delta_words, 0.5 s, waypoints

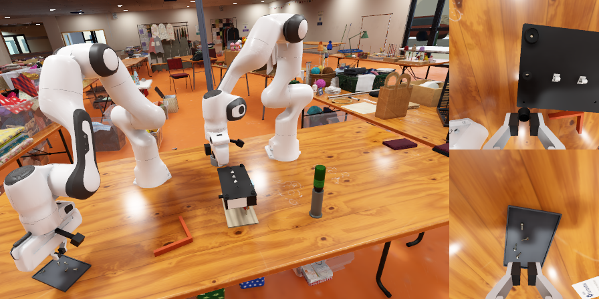R -548 572 550, 0 100 0, -21 0 -98, 9. L -58 482 900, 0 100 0, 24 0 -97, 13. Camera 651, -3 43 90, 100 7 0

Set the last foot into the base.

R right 1 up 1 tipaway 0 open 1 L left 2 down 10 tipaway 1 tipright 3 close 4
